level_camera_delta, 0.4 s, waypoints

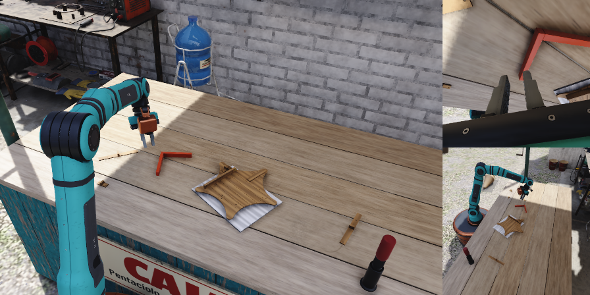R -275 880 1168, 18 91 -38, 92 -1 40, 22. Base. Camera 1732, 1 61 79, 100 -2 0

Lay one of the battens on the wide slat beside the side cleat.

R371542526542504518500
